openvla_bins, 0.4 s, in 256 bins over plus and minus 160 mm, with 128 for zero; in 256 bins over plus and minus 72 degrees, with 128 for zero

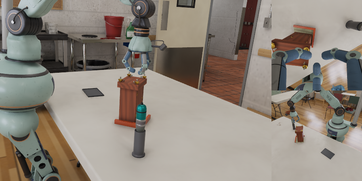R 10 -70 1057, -8 95 30, -65 18 -74, 25, tips 0 -21 133, 18 11 133, -17 10 132. Base. Camera 494, 6 -95 -29

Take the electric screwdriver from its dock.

132 151 60 127 145 134 86 128 120 129 134 132 129 121 132 129 128 128 128
